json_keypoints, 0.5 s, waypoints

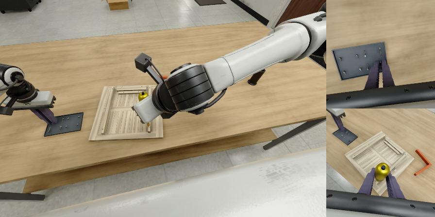R 411 -10 177, 52 30 -80, 50 -87 0, 32. L 537 408 17, 0 14 -99, 1 99 14, 9. Base. Head -12 55. Camera 141 -15 540, 56 -12 -82, -21 -98 0
{"right": {"points": [348.7, -45.3, 273.1, 397.5, 13.0, 176.6, 423.6, -32.5, 176.6]}, "left": {"points": [537.3, 391.8, 136.0, 537.5, 422.9, 19.1, 537.2, 393.8, 15.1]}, "base": [0.0, 0.0, 0.000], "head": [-0.210, 0.959]}

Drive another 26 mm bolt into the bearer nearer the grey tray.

{"right": {"points": [348.4, -45.4, 274.0, 405.4, -1.2, 177.6, 415.4, -18.6, 177.6]}, "left": {"points": [537.7, 391.4, 136.7, 537.8, 423.6, 20.1, 537.6, 392.6, 15.7]}}
